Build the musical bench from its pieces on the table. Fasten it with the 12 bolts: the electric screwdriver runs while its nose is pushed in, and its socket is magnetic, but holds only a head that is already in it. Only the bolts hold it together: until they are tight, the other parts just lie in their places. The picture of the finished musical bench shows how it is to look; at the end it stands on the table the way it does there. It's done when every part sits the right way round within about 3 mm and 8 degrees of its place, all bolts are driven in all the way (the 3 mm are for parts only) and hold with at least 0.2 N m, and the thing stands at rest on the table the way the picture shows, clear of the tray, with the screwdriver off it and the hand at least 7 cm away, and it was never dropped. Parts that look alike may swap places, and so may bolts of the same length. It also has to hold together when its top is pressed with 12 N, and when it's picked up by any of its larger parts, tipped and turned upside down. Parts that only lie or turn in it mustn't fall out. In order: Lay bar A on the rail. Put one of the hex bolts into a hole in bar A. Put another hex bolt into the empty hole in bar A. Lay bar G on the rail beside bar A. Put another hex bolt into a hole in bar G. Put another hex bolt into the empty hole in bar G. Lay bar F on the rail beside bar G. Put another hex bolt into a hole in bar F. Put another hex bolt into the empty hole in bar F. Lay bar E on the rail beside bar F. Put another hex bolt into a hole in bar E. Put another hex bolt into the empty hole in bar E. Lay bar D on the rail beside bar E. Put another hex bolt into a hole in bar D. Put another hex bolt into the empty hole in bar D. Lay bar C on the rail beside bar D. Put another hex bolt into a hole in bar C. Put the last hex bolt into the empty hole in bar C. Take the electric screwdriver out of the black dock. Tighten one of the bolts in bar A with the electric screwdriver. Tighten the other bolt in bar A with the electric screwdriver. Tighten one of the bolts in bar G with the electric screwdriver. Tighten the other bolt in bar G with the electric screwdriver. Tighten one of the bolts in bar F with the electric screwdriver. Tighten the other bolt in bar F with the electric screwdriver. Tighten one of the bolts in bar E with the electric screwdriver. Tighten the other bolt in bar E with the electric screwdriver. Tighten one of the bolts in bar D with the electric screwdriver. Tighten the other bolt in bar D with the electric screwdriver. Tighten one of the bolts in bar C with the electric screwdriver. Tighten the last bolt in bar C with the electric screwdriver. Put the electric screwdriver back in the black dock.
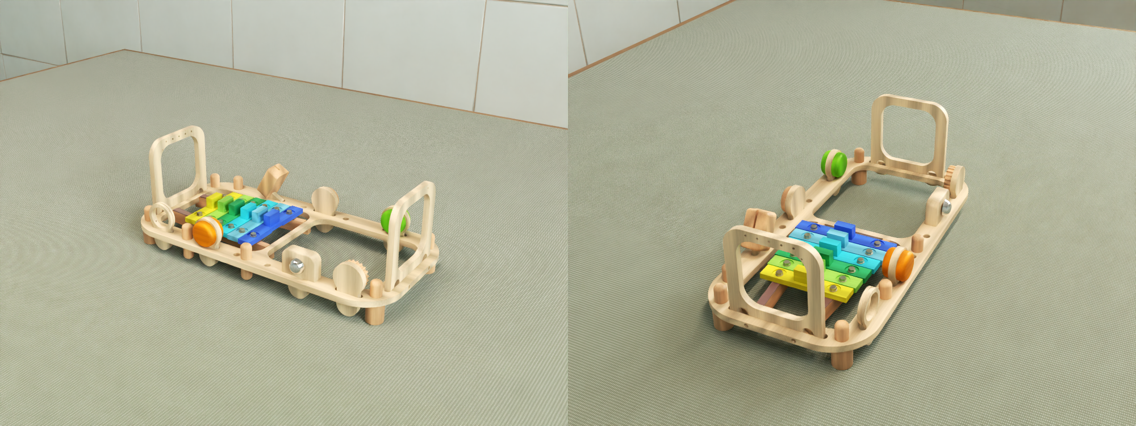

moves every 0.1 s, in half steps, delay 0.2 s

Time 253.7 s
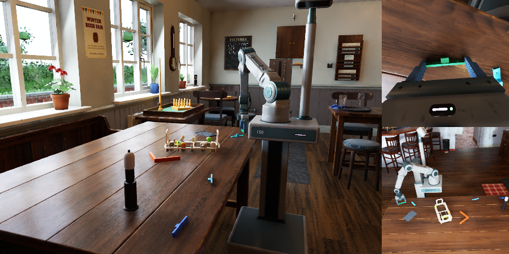C510 R597606766501600499506499400088e590472719

hold
R500500500500500500496
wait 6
R500492500
R500482500
R485474499500512500500
R469470497500530500500
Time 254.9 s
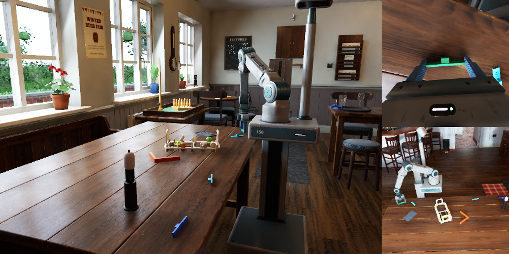C510 R597605766501600499506499400088e590471718

R455474495500546500500
R446480496500556500500
R444488495500560500500
R445494494500562500500
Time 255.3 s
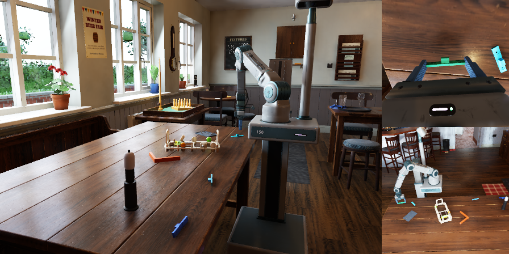C510 R589600766501600499481499402088e585469715

R446496494500562500500
R446498494500562500500
R448502495500562500500
R448506495500562500500
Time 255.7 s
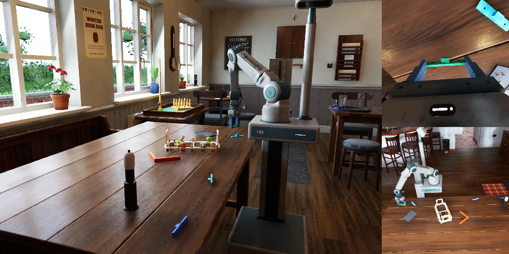C510 R578598765500600499439499420088e573471709

R448510495500558500500
R448516495500556500500
R456522496500546500500
R469526497499532502500
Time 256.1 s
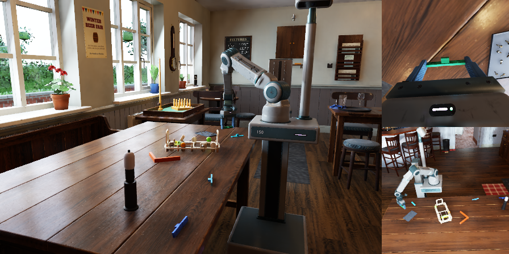C510 R567600764500600499411500454088e562475704

R485520501499520502500
R495512502500512500500
R499508502
R499506502
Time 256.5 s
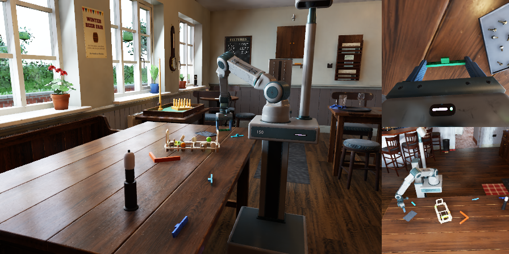C510 R561604764499600498403499475088e556481703

R502506501
R502506501
R500506500
R501504498500502500500
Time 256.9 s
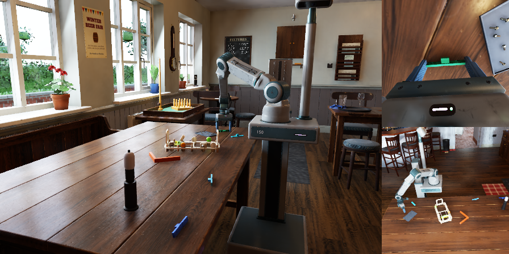C510 R561606764500600498403499476088e556482703

R501502498
R501502498
hold
hold
hold
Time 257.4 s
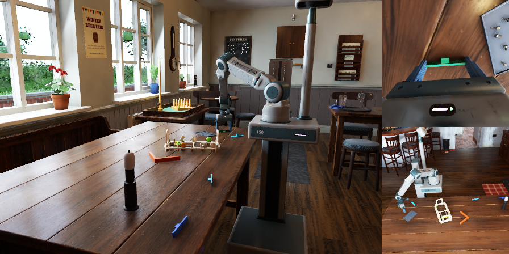C510 R561607764500600498403500477088e556483703

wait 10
R500502500500500500514
hold
hold
hold
hold
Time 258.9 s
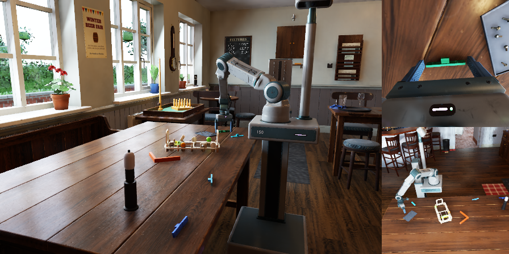C510 R561607764500600498403500477102e556483703

R498492499
R497480501
R497462501506500502500
R499448502516500504500
R499448502521500506500
